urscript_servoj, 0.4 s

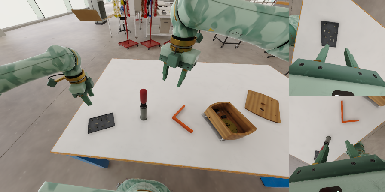R joints 115 23 -86 94 146 -122 148, 487 -73 1060, 0 0 -100, -55 -84 1, 54. L joints 91 63 -79 113 125 -115 15, 462 307 932, 0 0 -100, 96 29 0, 50. Torso joints 265. Base. Head 6 48. Camera 175 8 1298, 67 6 -74, 10 -100 0
servoj([2.0128, 0.3930, -1.5085, 1.6348, 2.5547, -2.1297, 2.5796]) # right
rq_move(130) # right
servoj([1.5943, 1.0978, -1.3789, 1.9695, 2.1873, -2.0117, 0.2587]) # left
rq_move(139) # left
set_torso([0.265])
set_base([0.000, 0.000, 0.0000])
set_head([0.0960, 0.8330])

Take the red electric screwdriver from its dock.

servoj([1.9736, 0.1177, -1.4619, 1.4374, 2.5141, -2.1517, 2.4657]) # right
servoj([1.5926, 1.0998, -1.3775, 1.9670, 2.1859, -2.0103, 0.2529]) # left
